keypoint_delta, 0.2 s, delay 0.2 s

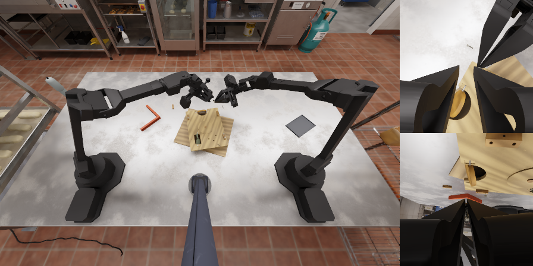R 87 537 511, -81 58 -3, 15 15 -98, 2. L 50 502 514, 51 79 35, 58 -1 -82, 15. Head 0 60. Camera 1412, 0 87 50, 100 0 0

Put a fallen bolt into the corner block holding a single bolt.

R494498508491487501489487510 L501501500
